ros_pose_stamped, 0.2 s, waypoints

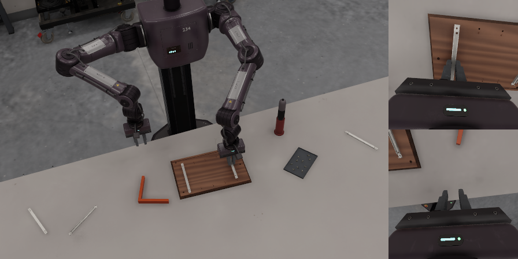R 400 -286 880, 0 0 -100, -5 -100 0, 26. L 588 74 808, -1 1 -100, -6 -100 -1, 9. Base. Camera 1668 -314 2324, -65 14 -75, 29 95 -7
right_pose: {position: {x: 0.3996, y: -0.2856, z: 0.8797}, orientation: {x: -1.000, y: 0.027, z: 0.000, w: 0.002}}
right_gripper: {position: 0.0260}
left_pose: {position: {x: 0.5877, y: 0.0739, z: 0.8076}, orientation: {x: -0.999, y: 0.032, z: 0.003, w: 0.003}}
left_gripper: {position: 0.0093}
base: {forward: 0.0000, left: 0.0000, turn_left: 0.000}

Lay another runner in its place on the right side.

right_pose: {position: {x: 0.4003, y: -0.2853, z: 0.8818}, orientation: {x: -1.000, y: 0.027, z: -0.001, w: 0.002}}
left_pose: {position: {x: 0.5897, y: 0.0736, z: 0.8027}, orientation: {x: -0.999, y: 0.033, z: 0.002, w: 0.002}}
left_gripper: {position: 0.0001}
base: {forward: 0.0000, left: 0.0000, turn_left: -0.001}
